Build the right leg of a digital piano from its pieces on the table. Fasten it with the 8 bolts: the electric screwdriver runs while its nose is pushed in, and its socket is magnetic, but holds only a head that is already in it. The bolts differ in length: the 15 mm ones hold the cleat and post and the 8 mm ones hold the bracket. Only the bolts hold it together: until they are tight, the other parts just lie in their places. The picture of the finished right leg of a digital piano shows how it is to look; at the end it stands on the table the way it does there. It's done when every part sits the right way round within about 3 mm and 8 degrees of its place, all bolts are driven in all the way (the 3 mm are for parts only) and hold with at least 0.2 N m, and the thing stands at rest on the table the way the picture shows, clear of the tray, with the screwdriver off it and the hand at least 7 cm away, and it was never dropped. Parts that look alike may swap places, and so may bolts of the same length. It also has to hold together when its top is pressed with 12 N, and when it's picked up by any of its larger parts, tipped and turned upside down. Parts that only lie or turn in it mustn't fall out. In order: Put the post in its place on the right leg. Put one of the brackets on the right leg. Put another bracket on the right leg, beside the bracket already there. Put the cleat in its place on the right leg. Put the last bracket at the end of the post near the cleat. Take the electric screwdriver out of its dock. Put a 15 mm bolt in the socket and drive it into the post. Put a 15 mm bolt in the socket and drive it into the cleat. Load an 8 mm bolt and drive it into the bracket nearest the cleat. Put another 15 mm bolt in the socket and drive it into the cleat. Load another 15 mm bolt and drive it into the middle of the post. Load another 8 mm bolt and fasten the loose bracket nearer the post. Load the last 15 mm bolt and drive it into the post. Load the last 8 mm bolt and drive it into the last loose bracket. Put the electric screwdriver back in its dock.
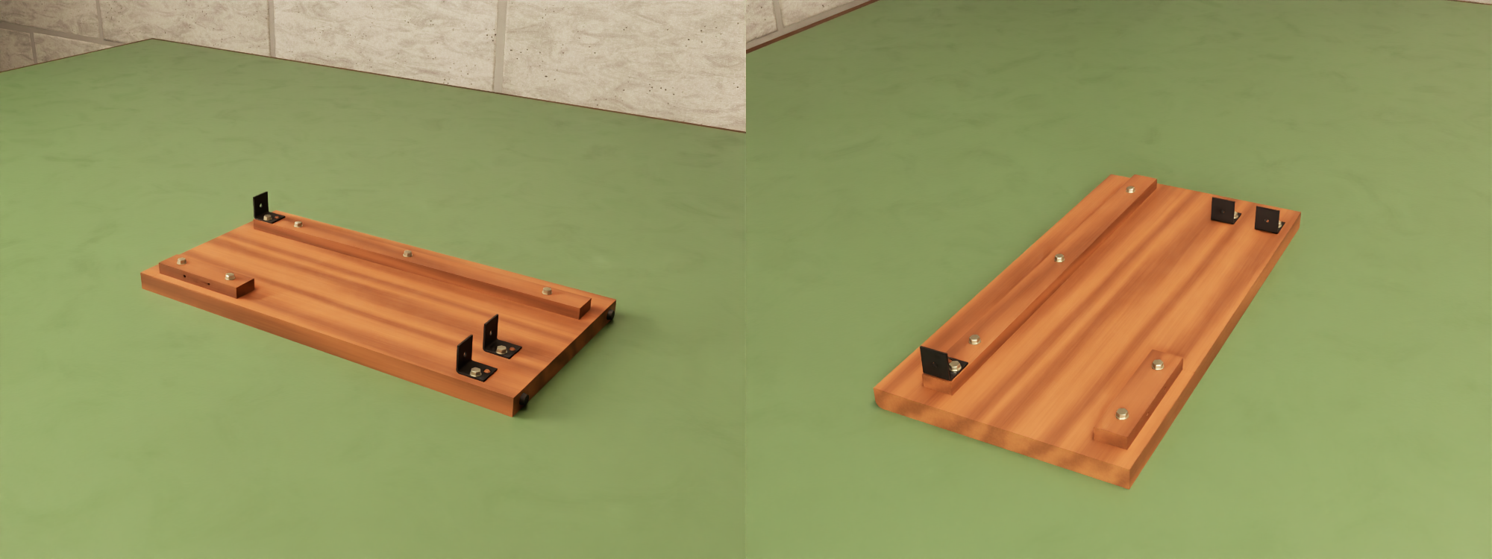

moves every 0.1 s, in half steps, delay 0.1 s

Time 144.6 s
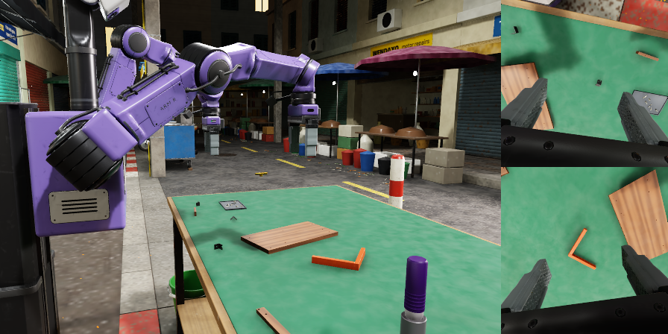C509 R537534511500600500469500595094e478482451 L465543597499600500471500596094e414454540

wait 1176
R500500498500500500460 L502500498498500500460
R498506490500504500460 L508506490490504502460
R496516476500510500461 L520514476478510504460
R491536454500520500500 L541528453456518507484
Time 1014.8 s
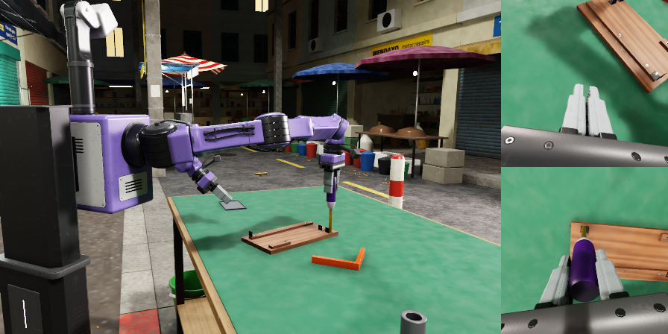C509 R570574571497600503439500421031e516518506 L482588598574567494491500400006e362527612

hold
R500508500
hold
hold
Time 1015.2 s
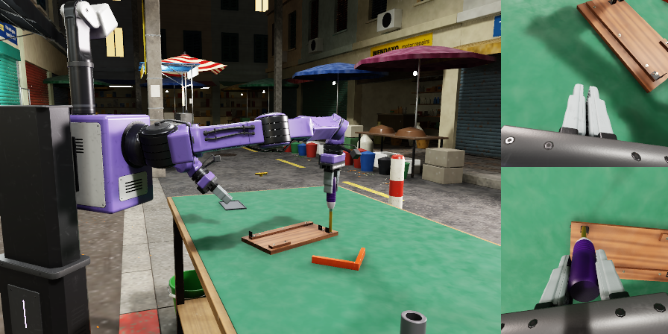C509 R570574571497600503439500421031e516518506 L482588598574567494491500400006e362527612

hold
hold
hold
hold
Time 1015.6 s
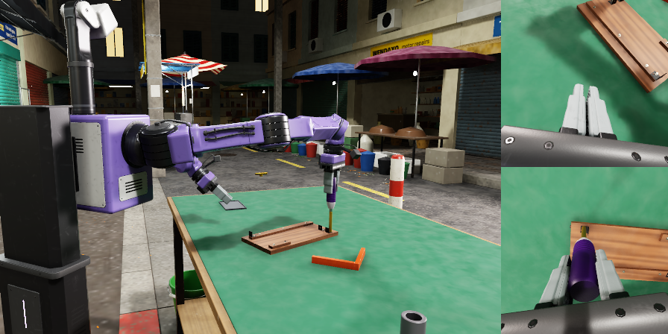C509 R570574571497600503439500421031e516518506 L482588598574567494491500400006e362527612

R502506500
R502508500
hold
hold
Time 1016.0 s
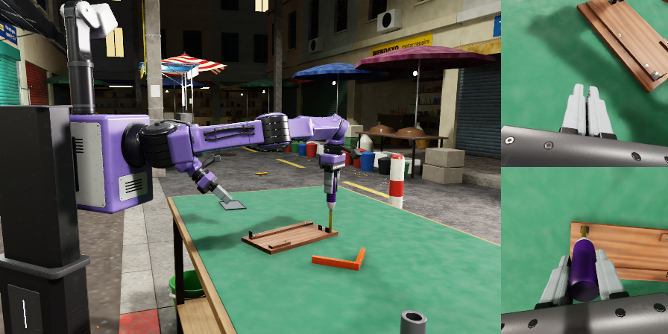C509 R570574571497600503439500421031e516518507 L482588598574567494491500400006e362527612

hold
R500508500
hold
R500508500
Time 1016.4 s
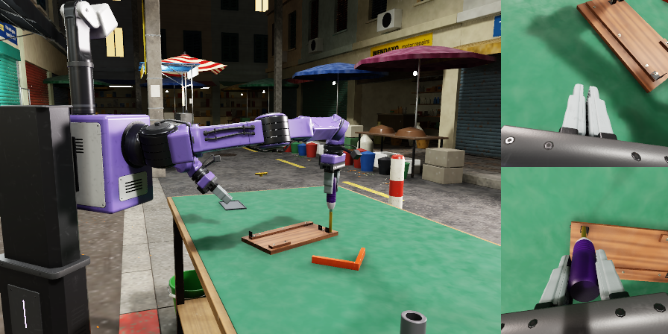C509 R570574571497600503440500420031e516518507 L482588598574567494491500400006e362527612

R500508498
hold
R500506498
R500500500
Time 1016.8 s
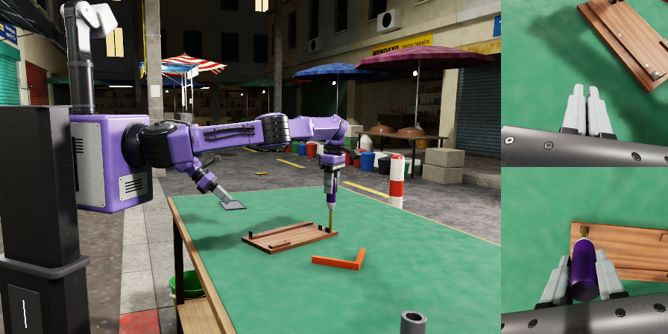C509 R570574571497600503439501421031e516518506 L482588598574567494491500400006e362527612

R500496500
R500496500
R500498500
hold
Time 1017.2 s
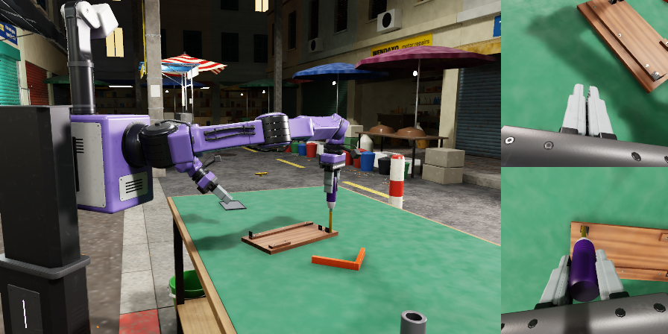C509 R570574571496600503439500421031e516518506 L482588598574567494491500400006e362527612

hold
hold
hold
hold
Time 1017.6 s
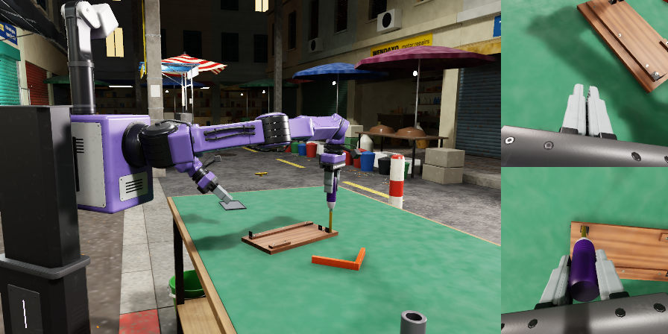C509 R570574571496600503439500421031e516518506 L482588598574567494491500400006e362527613

hold
hold
hold
hold
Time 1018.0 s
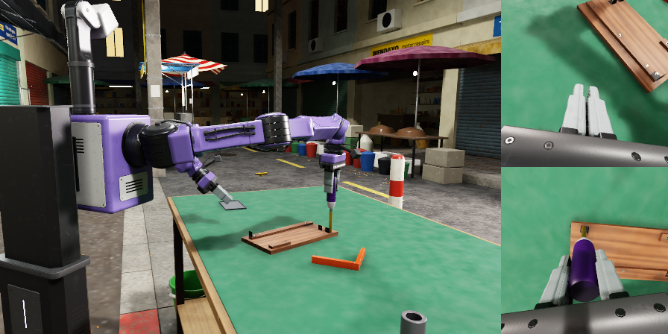C509 R570574571496600503439500421031e516518506 L482588598574567494491500400006e362527613

R494500502498500496500
R488500506494500492500
R478502516488500486500
R470502526480500480500
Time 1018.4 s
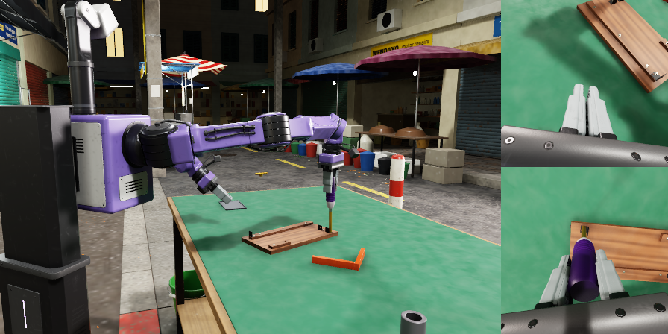C509 R569574572501600500439501421031e516517506 L482588598574567494491500400006e362527612

R464506533474500474500
R461508537472500472500
R461512535472500470500
R461514535472500470500
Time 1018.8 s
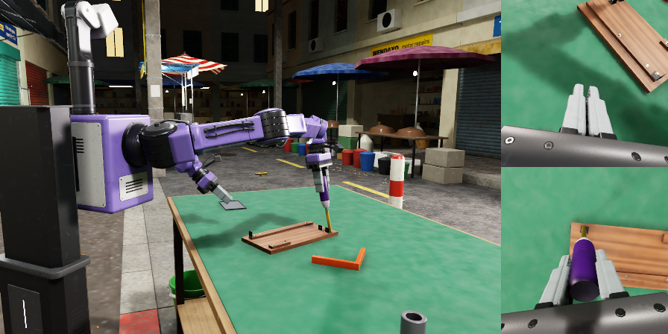C509 R564575577515598487439499421031e515515509 L482588598574567494491500400006e362527612

R464510533476500474500
R468502528480500478500
R474490522486500486500
R482482514 L498498498
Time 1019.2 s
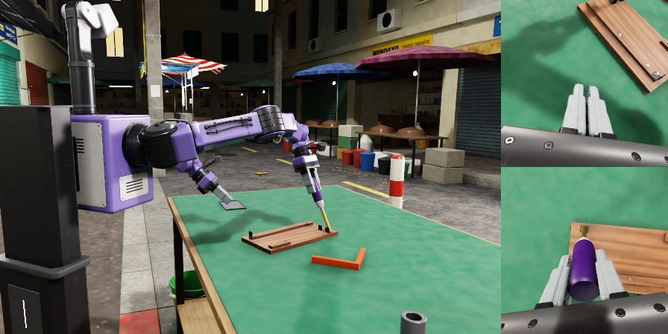C509 R558576582530591472438497421031e512513519 L483589598574567494491500400006e362527613

R490484506
R496490502
hold
hold
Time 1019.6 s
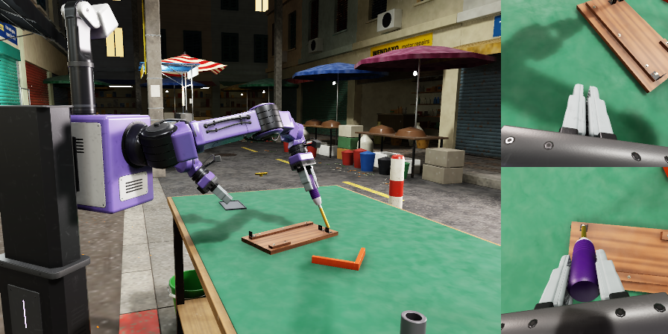C509 R556575583531591471438496421031e511512520 L482588598574567494491500400006e362526613

hold
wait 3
R500498500498500498500
hold
hold
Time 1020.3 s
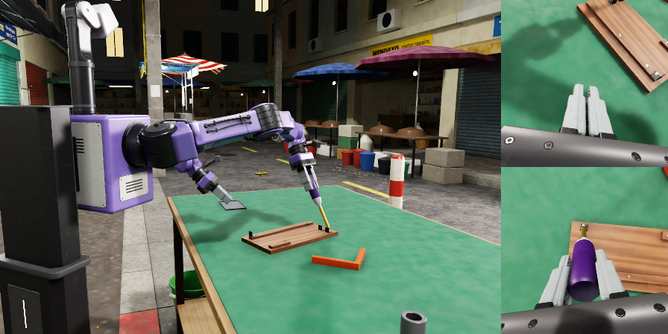C509 R557575583531590471438496421031e511512521 L482588598574567494491500400006e362526613

R498498498
hold
hold
hold
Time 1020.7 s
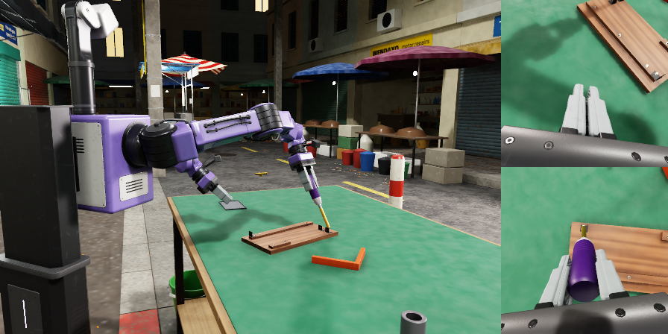C509 R556575583532590471438496421031e511512521 L482588598574567494491500400006e362526613

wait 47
R498496500
R498490500
R498482502
R500464502
R500446502e498488498
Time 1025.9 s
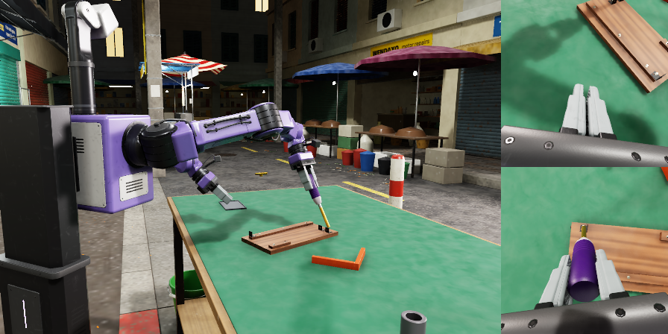C509 R556573583532590471438496421031e511511521 L482588598574567494491500400006e362526613

R500430502
R498426502
R500436500
R500452500
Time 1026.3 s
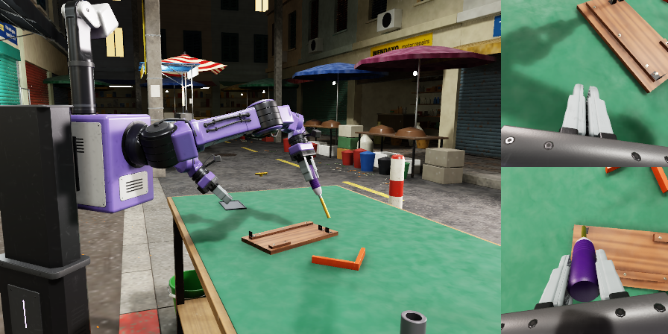C509 R556563584532590471438496421031e510508520 L482588598574567494491500400006e362526612

R502472498
hold
hold
R498496500
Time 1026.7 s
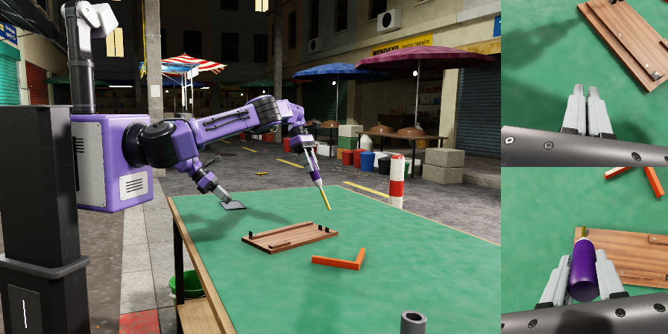C509 R557558584532590471438496421031e510506520 L482588598574567494491500400006e362526612

hold
hold
R500498498 B500500497
R504498488500502500500 L506500492500502500500 B500500487
R515498462500506500500 L520500478500506500500 B500500471
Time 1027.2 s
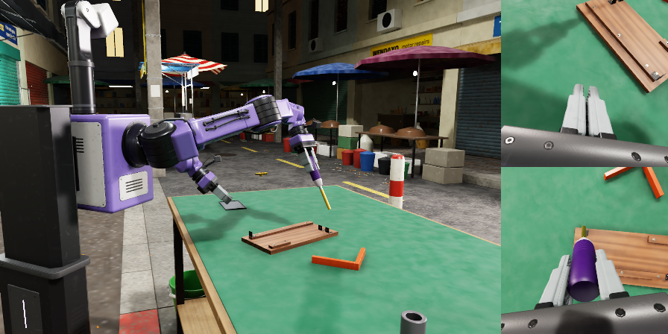C509 R557558583532590470438496422031e510506520 L483588598574567493491500400006e362526613

R529498428502512500500 L535500455500510500500 B500500454
R536500397502516500500 L547498437502514500500e546520473 B500500440
R532500390502518500500e515512416 L547498431502516500500 B500500431
R519498404500514500500 L535498439500514500500 B500500428
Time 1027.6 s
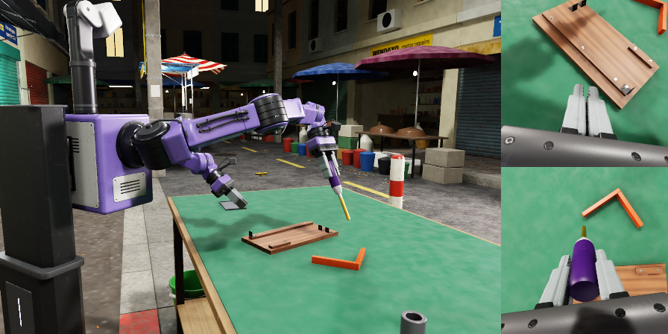C509 R571558539524590465421497439031e512506487 L502589571570567476468501405006e387529610

R505496436498510500500 L519498460500510498500 B500500431
R498494474498504500500 L506496484 B500500438
R496494514498498500500 L494498508500498498500 B500500449
R499496550498494500500 L487498534500492500500 B500500464
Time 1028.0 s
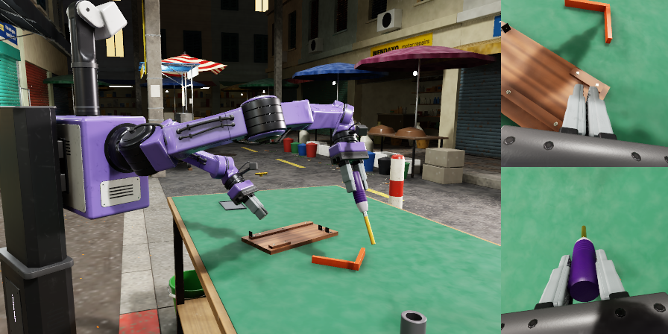C509 R574558496515590460410496457031e506508458 L514588543564567461448501415006e408531604

R501496584500488500500 L481500558500488500500 B500500482
R502496610500484500500 L475500574498486500500
R500496614500484498500 L475500578498484500500
R497496590498486498500 L479498562500488500500
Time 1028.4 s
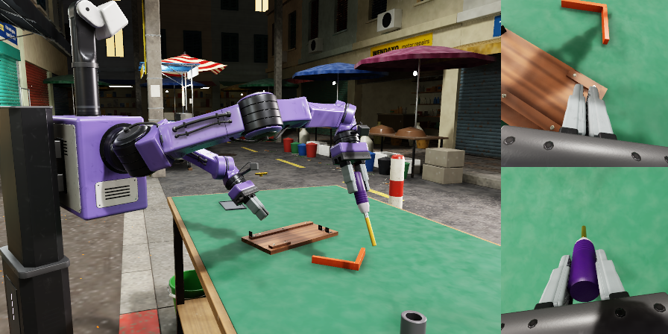C509 R574558505516590461411496454031e506506466 L512589549566566464452500413006e406528609

R497498554 L487498536500492500500
R498498526 L492500516
hold
L498500502
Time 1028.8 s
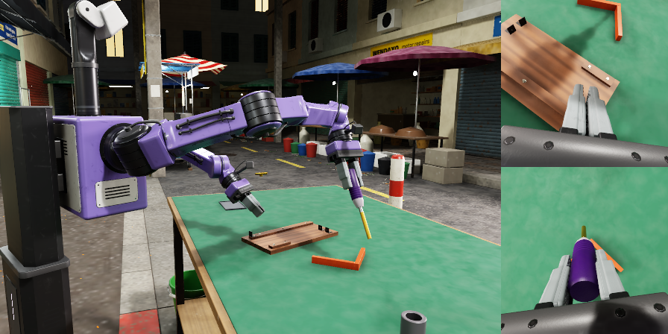C509 R574558512518590461413496450031e506506472 L510588554567566466455500411006e404526612

hold
hold
hold
hold
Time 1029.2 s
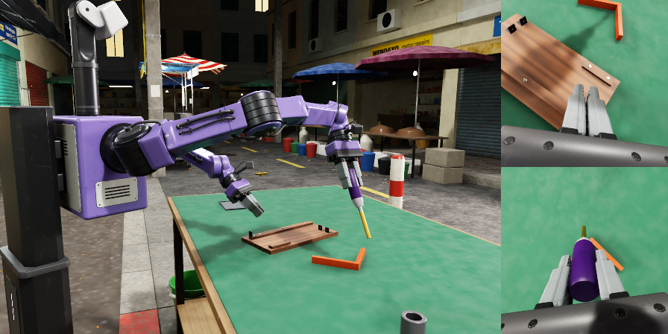C509 R574558513518590461413496450031e506506472 L510588554567566466455500411006e404526612

hold
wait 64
R498496492 L492496504500500502500
R498494480502502500500 L482492510500498504500
R495490454506506500500 L462486527500496508500
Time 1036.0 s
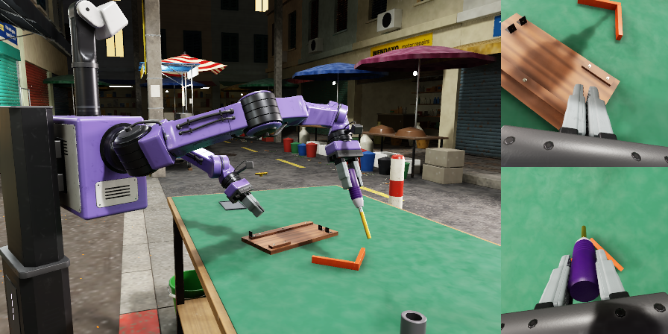C509 R574558512518590461413496450031e506506472 L510588554566567466455500411006e404526612

R495486428510510500500 L441478543500494514500
R494480398514512500500 L419472561502492520500e441458547
R494476378516514500500 L405466571502490526500
R492476368516516500500 L397466578502488528500
